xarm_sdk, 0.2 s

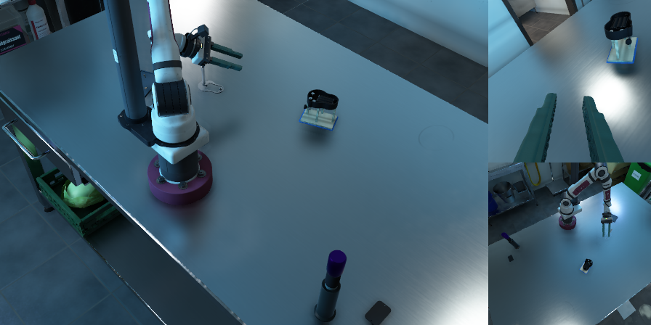R 353 148 134, 74 -49 -46, -66 -64 -40, 30. Camera -563 -808 1102, 48 49 -73, 72 -70 1
arm.set_servo_cartesian([352.6, 148.5, 134.0, -139.1, -52.8, -80.7])
arm.set_gripper_position(317)

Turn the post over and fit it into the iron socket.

arm.set_servo_cartesian([334.0, 181.8, 126.9, -146.9, -57.2, -59.8])
